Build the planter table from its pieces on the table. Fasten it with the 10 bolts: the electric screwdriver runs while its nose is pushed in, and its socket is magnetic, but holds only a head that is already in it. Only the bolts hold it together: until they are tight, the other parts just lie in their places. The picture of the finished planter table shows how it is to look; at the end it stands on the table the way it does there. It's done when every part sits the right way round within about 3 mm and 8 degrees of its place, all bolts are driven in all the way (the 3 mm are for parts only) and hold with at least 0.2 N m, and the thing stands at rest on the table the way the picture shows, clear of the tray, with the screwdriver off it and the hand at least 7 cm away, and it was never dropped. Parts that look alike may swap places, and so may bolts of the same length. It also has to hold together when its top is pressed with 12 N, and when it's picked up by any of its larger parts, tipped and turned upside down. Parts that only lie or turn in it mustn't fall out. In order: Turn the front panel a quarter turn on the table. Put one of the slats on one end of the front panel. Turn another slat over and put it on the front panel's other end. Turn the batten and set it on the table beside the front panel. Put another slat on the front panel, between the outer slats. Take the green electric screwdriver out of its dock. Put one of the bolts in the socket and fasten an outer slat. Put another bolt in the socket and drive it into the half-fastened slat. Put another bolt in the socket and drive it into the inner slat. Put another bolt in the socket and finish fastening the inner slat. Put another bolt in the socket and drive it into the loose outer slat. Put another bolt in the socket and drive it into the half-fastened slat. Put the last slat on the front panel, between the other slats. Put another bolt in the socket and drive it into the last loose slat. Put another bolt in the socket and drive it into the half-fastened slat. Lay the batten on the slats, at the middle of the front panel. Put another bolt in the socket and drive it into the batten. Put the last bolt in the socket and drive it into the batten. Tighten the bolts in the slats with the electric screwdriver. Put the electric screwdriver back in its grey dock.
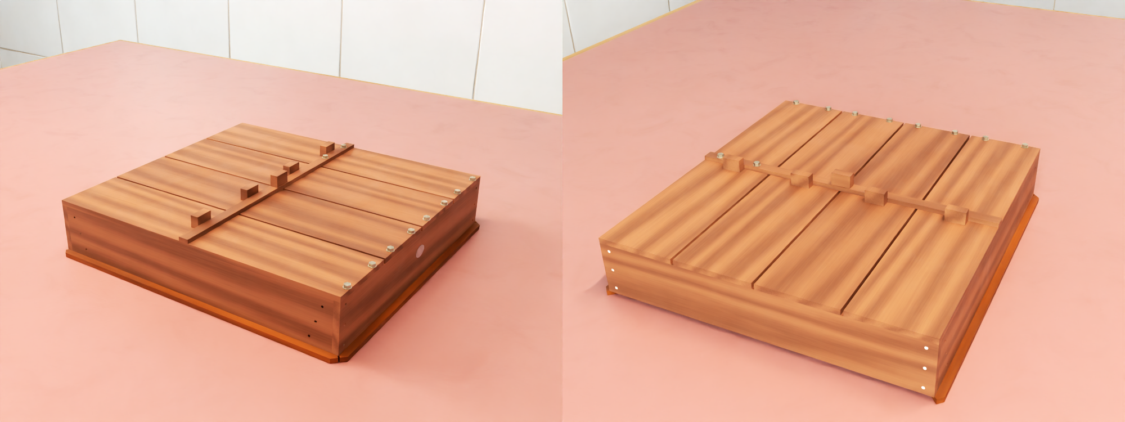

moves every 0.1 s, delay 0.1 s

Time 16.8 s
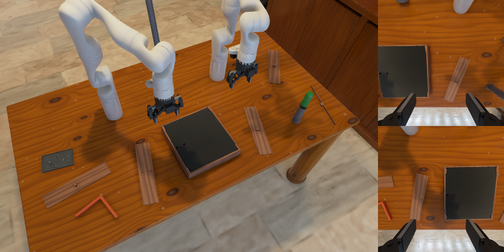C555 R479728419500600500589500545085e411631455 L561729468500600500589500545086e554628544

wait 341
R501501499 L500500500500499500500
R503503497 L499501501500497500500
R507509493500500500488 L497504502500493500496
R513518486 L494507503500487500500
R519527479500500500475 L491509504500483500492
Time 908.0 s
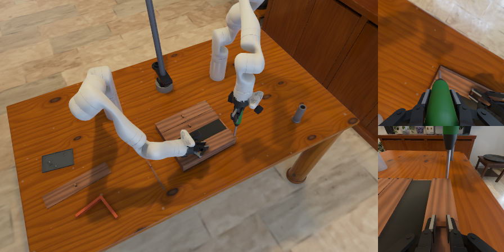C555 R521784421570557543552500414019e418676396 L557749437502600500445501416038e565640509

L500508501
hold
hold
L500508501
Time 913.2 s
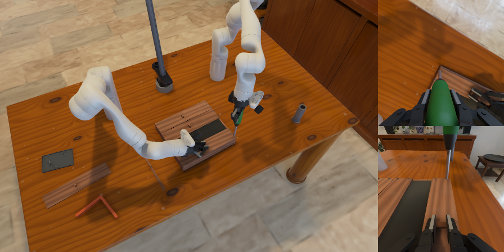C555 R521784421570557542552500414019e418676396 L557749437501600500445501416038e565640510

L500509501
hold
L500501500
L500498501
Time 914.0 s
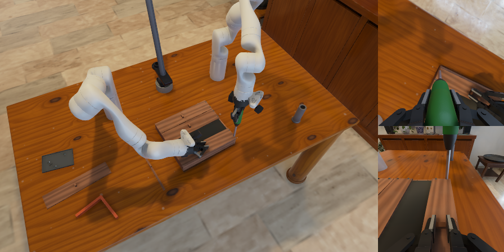C555 R521784421570557542552500414019e418676396 L557749437501600500445500416038e565640510

hold
hold
L500499500
hold
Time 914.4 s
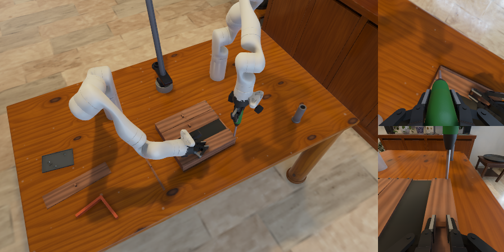C555 R521784421570557542552500414019e418676396 L557749437501600500445500416038e565640510

hold
hold
hold
L500500500
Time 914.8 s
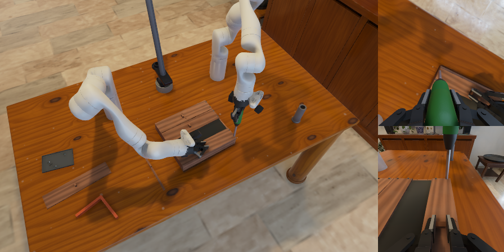C555 R521784421570557542552500414019e418676396 L557749437501600500445500416038e565640510

L500506500
L500509500
L500505500
L501499501
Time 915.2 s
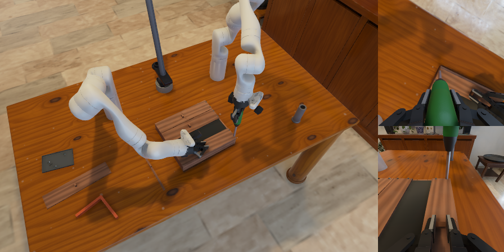C555 R521784421570557542552500414019e418676396 L557750437501600500445501416038e565640509

L501498501
L500498501
hold
hold
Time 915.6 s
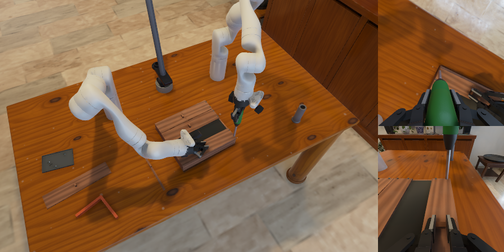C555 R521784421570557542552500414019e418676396 L557749437501600500445500416038e565640510

hold
hold
hold
hold
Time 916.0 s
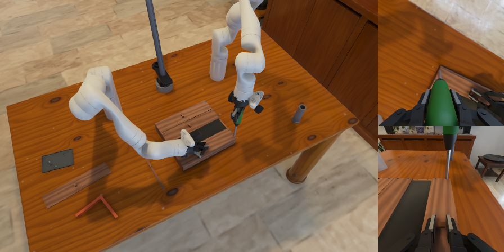C555 R521784421570557542552500414019e418676396 L557749437501600500445500416038e565640510

hold
hold
hold
hold
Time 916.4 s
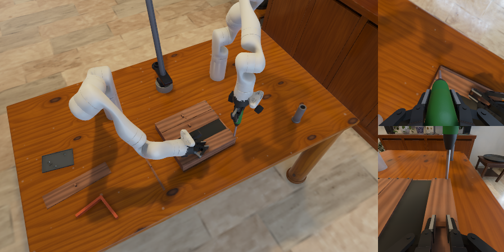C555 R521784421570557542552500414019e418676396 L557749437501600500445500416038e565640510

L500503499
L499509499
hold
L499501500
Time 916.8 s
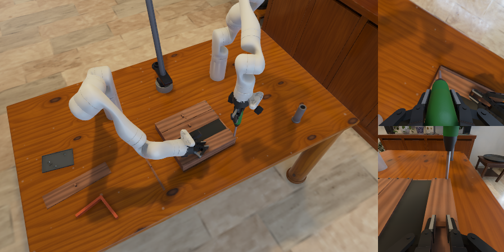C555 R521784421570557542552500414019e418676396 L557750437501600501445501416038e565640509

L500498500
L500498500
L500499500
hold
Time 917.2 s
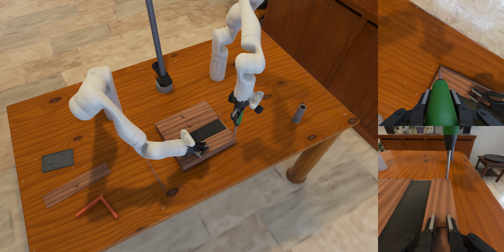C555 R521784421570557542552500414019e418676396 L557750437501600500445501416038e565640509

hold
hold
hold
hold
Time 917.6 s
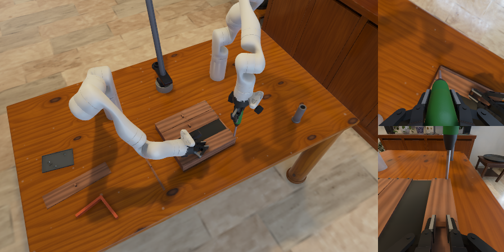C555 R521784421570557542552500414019e418676396 L557750437501600500445501416038e565640509

hold
hold
hold
hold
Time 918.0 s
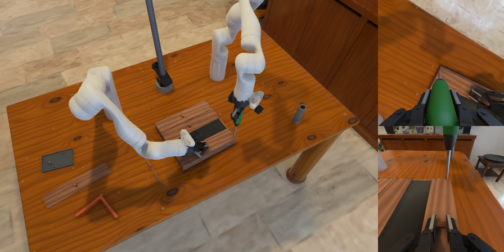C555 R521784421570557542552500414019e418676396 L557749437501600500445501416038e565640509

L500500500
L500506500
L500510500
L500506500
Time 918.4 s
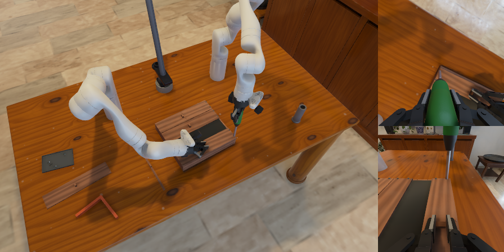C555 R521784421570557542552500414019e418676396 L557750437501600500445501416038e565640509

L500499500
L500497500
L500497501
L500497500
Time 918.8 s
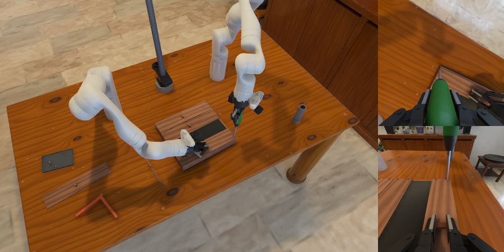C555 R521784421570557542552500414019e418676396 L557750437501600500445501416038e565640509

hold
hold
hold
hold
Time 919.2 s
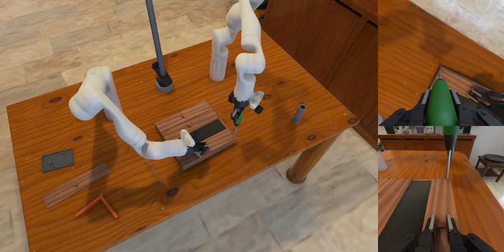C555 R521784421570557542552500414019e418676396 L557750437501600500445501416038e565640509

hold
hold
hold
hold
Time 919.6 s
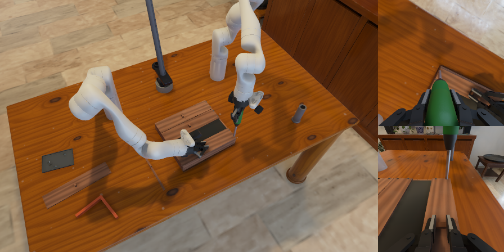C555 R521784421570557542552500414019e418676396 L557749437501600500445501416038e564640509

hold
L500502500
L499508500
L499509500
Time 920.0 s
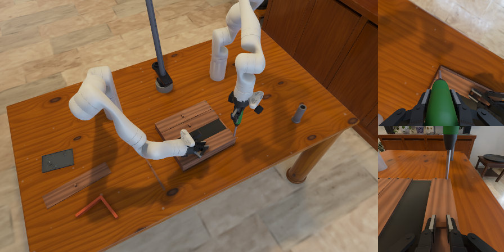C555 R521784421570557542552500414019e418676396 L557750437501600500445501416038e564640509

L500503501
L501498501
L501498501
L500498500e504500501
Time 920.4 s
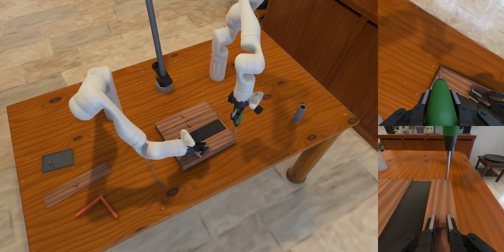C555 R521784421570557542552500414019e418676396 L557750437501600500445501416038e564640509

hold
hold
hold
hold
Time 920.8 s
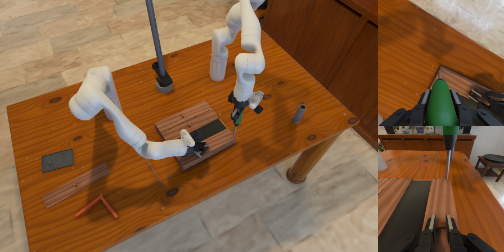C555 R521784421570557542552500414019e418676396 L557750437501600500445501416038e565640509

hold
hold
hold
hold
hold
L500500500
hold
L500499500
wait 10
L500502500
L500507500
L500509500
L500504500
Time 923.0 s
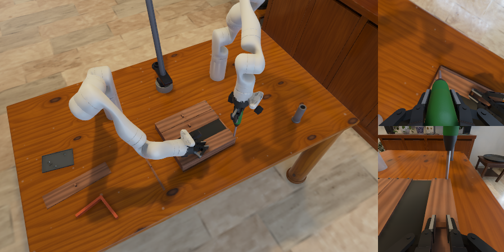C555 R521784421570557542552500414019e418676396 L557750437501600500445501416038e565640509

L500499500
L500498500
L500498500
L500497500
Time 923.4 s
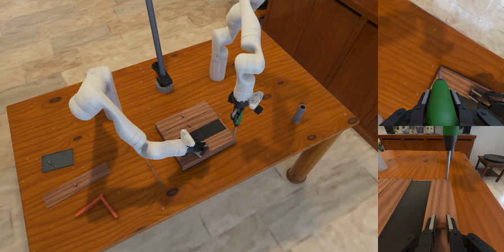C555 R521784421570557542552500414019e418676396 L557750437501600500445501416038e565640509

hold
hold
hold
hold
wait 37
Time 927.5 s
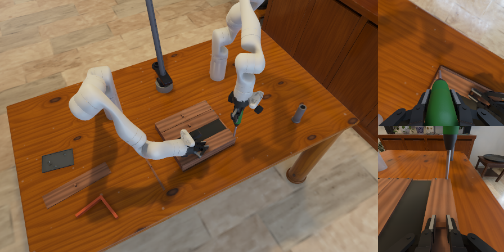C555 R521784421570557542552500414019e418676396 L557749437501600500445501416038e565640509

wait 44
R500500500500500500504
hold
R500500500500500500505 L500498500
L500496500
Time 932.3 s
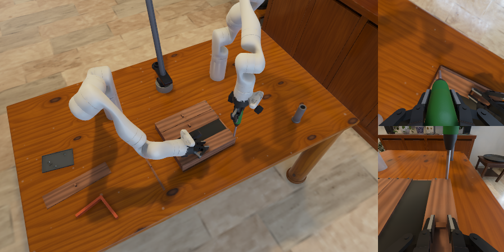C555 R521784421570557542552500414024e418676396 L557749437501600500445501416038e565640509

L500493500
L500487500
L501481501
R500500500500500500505 L505476504
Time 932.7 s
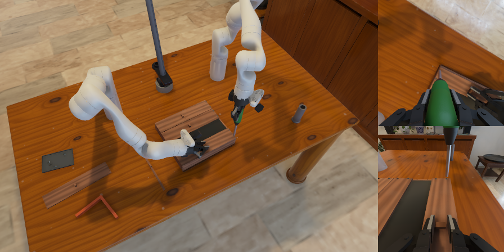C555 R521784421570557542552500414024e418676396 L557746437501600500445500416038e565640510

R500499500 L512473509
R500496500500500500497 L523476519
R501491500 L534483528
R501484500 L541488534
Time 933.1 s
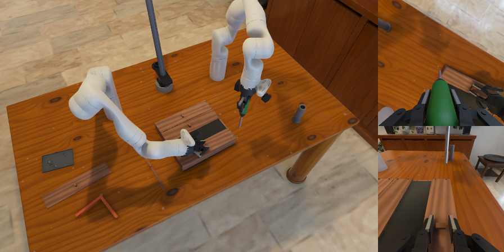C555 R521783421570557542552500414025e418676396 L564736443501600500445501416038e565636517

R499479500 L542491535
R496477499500501501500 L538493532
R490480497501502503500 L530494525
R478486493502504506500 L517495515
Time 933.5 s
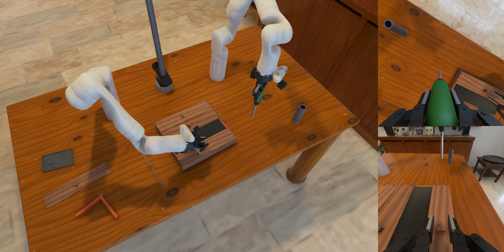C555 R520774421570558542551500414026e417668401 L581732457500600500445500416038e566632531

R466494489504506510504 L508496507
R456500487505508512500 L503498502
R452503487505509513500
R449505486504509514497
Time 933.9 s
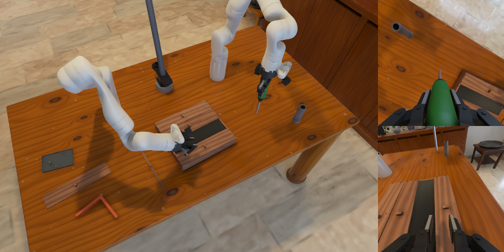C555 R504772416565566538541513409030e412658409 L585731460501600500445500416038e566631534

R450504485504510514500
R450503483504511514500e496483520
R450502480504511514508
R450503479503511514500
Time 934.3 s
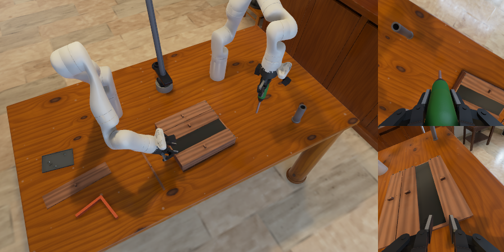C555 R482773410557576533522525406030e408650418 L585731460501600500445501416038e566631533

R451504476503511514500
R452504473503512513500
R453503470502512513500
R454504471501512513500
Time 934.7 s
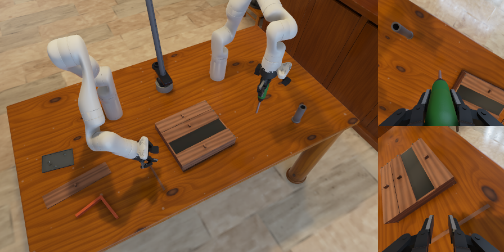C555 R461774399547584527499531405028e406646423 L585731460501600500445501416038e566631533

R455504472501512512500
R453504473501512512500e503500500
R451503476501512511500
R452502481500512511500
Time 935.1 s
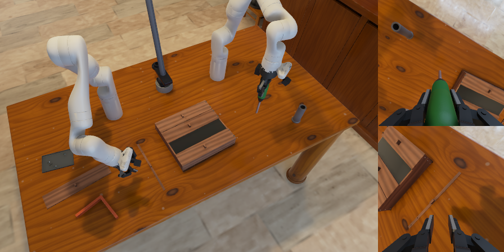C555 R441776388536591521476531408028e406645424 L585731460501600500445501416038e566631533

R450503484500512511504
R450503487499512510500
R447504489499512510500
R448504491498513510500
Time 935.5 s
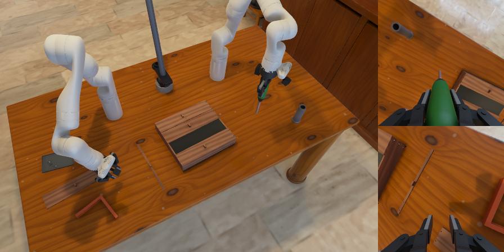C555 R419777382526595515455526415032e404645424 L585731460501600500445501416038e566631533

R448505492498513510500
R448504496498513509500
R447504498497514509500e498498502
R448504498496515510503
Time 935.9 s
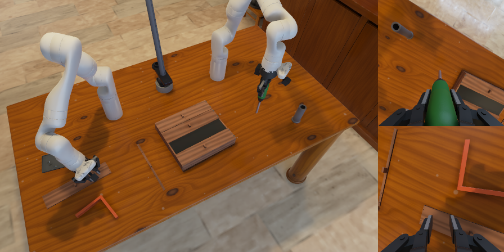C555 R395779379515599508436516425032e401644425 L585731460501600500445501416038e566631533

R452504497496514510503
R455502497497513508503
R463501499497511507503
R476501499498507505496
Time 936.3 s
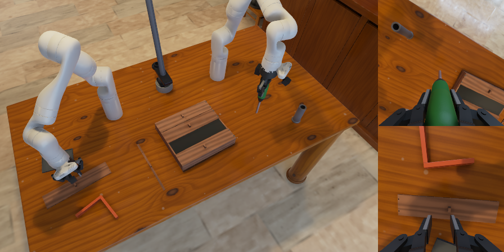C555 R375780378503600502420504440035e399644425 L585731460501600500445501416038e566631533

R490500500499503502500
R496500499
hold
hold
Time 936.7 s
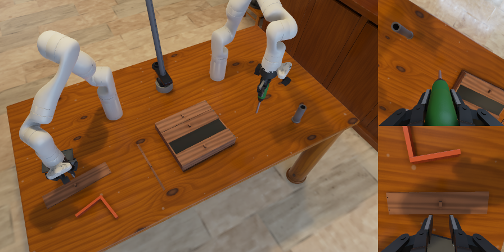C555 R370780378501600500417501444030e399644425 L585731460501600500445501416038e566631533

hold
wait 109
R500502501
R500505501500500500497
R501512500
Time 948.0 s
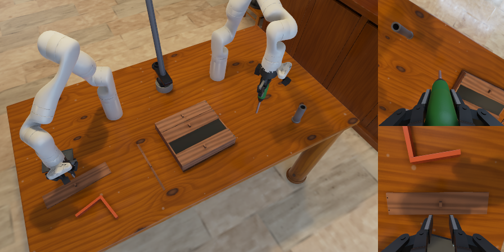C555 R370780378500600500418500443030e399644425 L585731460501600500445501416038e566631533

R501518499500500500494
R501524500500499501500
R501526501
R501524501
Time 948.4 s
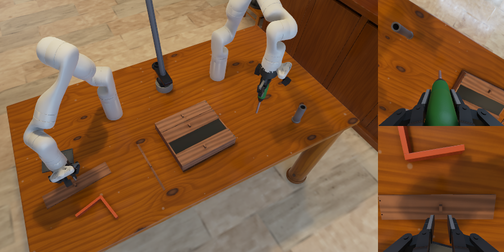C555 R371787378500600500418500443024e398647420 L585731460501600500445501416038e566631533

R500519500
R501514500
R500511501
R499507500
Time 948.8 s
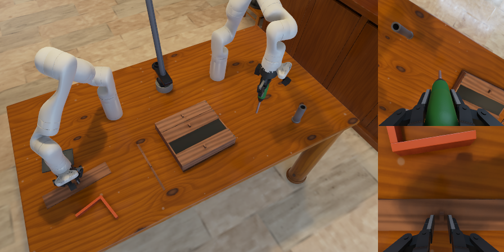C555 R371796378500600500418500443024e396652415 L585731460501600500445501416038e566631533

hold
R500500499
R500500500499500500476
hold
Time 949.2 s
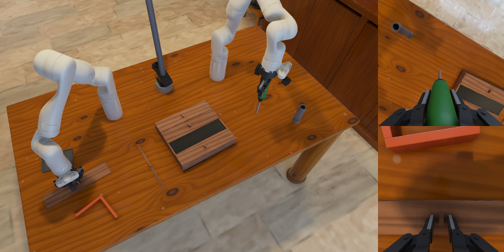C555 R371798378499600500418500443024e396653414 L585731460501600500445501416038e566631533

R500500500500500500500
hold
hold
hold
